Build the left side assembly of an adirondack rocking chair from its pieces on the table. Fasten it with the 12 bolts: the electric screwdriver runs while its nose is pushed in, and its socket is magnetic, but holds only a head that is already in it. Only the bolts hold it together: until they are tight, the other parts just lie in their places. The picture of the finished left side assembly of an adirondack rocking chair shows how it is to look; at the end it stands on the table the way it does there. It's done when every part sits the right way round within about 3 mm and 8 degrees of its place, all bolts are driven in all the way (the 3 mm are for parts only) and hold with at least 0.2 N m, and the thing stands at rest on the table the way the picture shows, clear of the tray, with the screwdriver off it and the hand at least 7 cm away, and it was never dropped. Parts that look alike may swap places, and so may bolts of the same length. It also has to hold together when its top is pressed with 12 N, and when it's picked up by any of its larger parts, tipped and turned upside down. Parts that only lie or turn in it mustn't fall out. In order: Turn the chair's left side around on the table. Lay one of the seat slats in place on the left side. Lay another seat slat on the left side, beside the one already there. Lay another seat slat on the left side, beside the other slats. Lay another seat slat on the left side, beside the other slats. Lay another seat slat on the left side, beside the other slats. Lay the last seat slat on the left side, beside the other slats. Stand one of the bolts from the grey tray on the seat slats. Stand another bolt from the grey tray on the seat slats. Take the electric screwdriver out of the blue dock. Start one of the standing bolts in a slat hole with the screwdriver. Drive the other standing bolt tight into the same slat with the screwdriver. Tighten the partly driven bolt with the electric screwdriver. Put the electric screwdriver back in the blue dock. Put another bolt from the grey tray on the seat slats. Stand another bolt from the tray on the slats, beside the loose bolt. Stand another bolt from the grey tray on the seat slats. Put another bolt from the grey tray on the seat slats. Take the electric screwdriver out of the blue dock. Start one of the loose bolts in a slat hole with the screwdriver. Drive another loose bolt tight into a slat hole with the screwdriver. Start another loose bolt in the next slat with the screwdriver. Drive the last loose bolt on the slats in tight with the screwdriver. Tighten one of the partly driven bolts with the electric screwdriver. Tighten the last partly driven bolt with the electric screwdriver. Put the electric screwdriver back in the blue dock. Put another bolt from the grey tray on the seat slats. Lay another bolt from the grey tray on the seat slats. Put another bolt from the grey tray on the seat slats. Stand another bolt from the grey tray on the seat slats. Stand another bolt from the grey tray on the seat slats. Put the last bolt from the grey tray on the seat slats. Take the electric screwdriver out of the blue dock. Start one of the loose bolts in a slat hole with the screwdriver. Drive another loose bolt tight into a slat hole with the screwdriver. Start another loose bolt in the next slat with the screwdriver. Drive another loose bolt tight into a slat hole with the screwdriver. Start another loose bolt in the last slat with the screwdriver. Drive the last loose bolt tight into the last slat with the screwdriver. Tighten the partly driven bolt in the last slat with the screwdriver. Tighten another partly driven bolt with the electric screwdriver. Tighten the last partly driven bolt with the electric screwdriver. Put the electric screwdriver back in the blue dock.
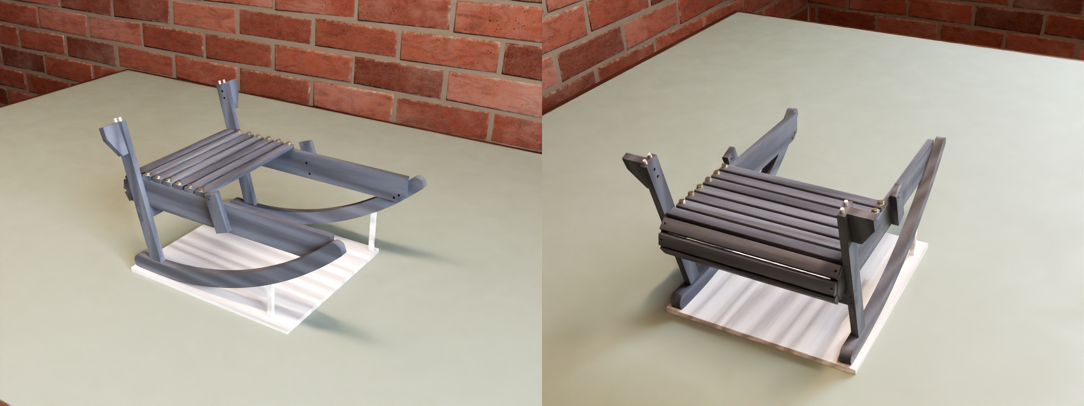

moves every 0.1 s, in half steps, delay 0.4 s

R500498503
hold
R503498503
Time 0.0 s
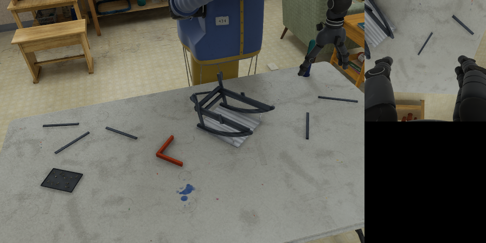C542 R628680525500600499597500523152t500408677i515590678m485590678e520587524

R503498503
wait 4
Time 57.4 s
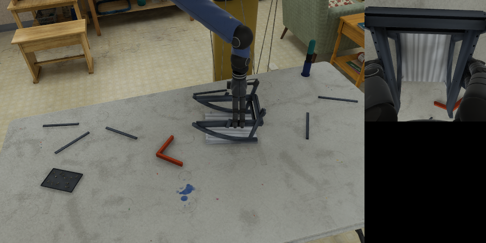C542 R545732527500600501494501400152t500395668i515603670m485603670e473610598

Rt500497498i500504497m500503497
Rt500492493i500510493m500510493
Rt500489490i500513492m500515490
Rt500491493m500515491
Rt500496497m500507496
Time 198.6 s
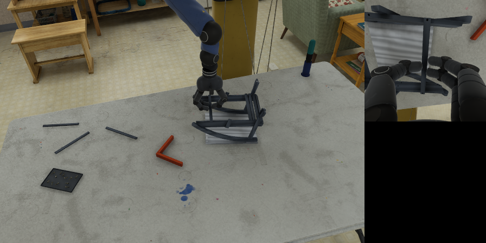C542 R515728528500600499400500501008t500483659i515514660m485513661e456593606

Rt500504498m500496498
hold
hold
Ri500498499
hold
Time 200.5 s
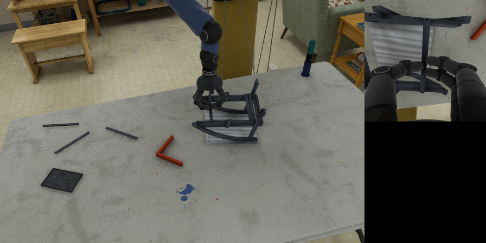C542 R515727528500600499400500501005t500483659i515511660m485511661e456592606

R569476502501502484500
R584484502500502483500m500495497
R589494505500500483500
R585502506500500483500e522518488
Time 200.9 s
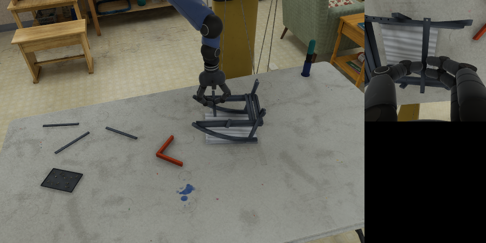C542 R519722528504600499400504501005t500483659i515511660m485511661e454590607

R575508505501502484500
R561512503500502486500
R544518503500500489500
R526512502500500492500
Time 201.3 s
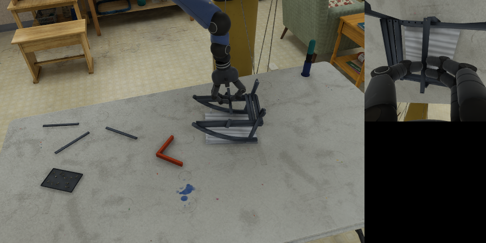C542 R538719528518598499402518501005t500483659i515511660m485511660e457592605

R511508503500502494500
R503504503
R500500503499500499500
R501496501
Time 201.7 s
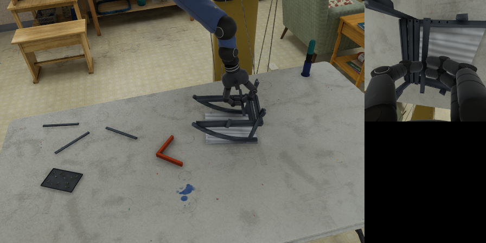C542 R550722527526597500403526502005t500483659i515511660m485511660e461596603

hold
hold
hold
hold
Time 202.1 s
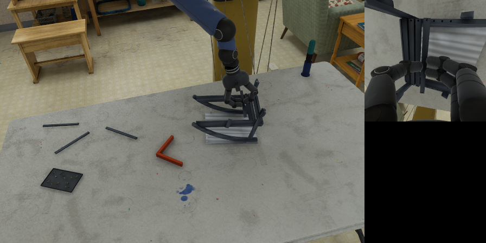C542 R551724527528596499404528503005t500483659i515511660m485511660e460598603

Rt500506497
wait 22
Ri500498499
R503500503
R506504503
R507508501
R506512500499500501500
R504510501
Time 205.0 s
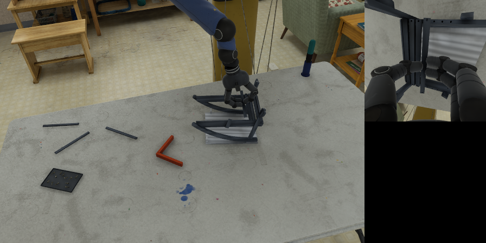C542 R551723527528596499404528502005t500483659i515511660m485511660e460598603

R503506503
R503502503
R503500503
hold
